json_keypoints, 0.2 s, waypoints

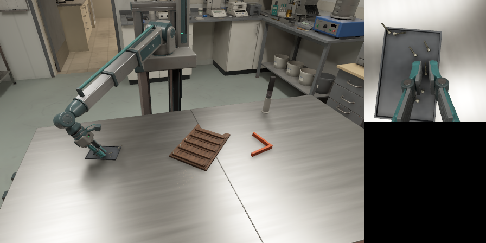R 680 -402 24, 10 54 -83, 98 -18 0, 10. Base. Camera 1616 -243 773, -81 20 -55, 24 97 0
{"arm": {"points": [668.2, -467.1, 123.7, 665.2, -399.3, 23.6, 695.1, -404.7, 23.6]}, "base": [0.0, 0.0, 0.000]}

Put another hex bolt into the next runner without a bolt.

{"arm": {"points": [668.1, -466.9, 121.2, 665.0, -399.1, 21.1, 694.9, -404.6, 21.1]}}
